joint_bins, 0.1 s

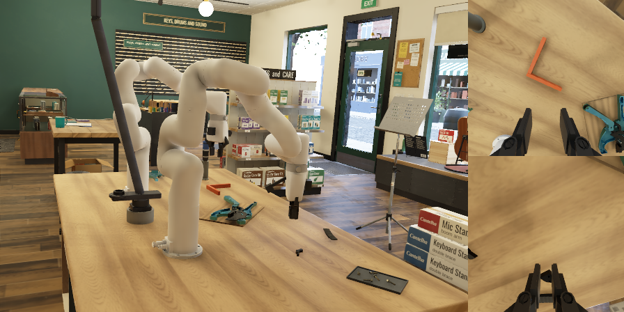R joints 12 5 -6 137 1 37 -150, 487 -290 847, 1 0 -100, 42 91 0, 16. L joints 29 -19 -27 139 -10 59 -142, 432 330 961, 0 0 -100, 50 -87 0, 41. Camera -349 -1552 1293, 42 89 -17, 91 -41 6

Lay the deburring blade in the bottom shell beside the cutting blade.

133 118 132 137 126 128 158 23 128 128 128 128 128 128 128 116
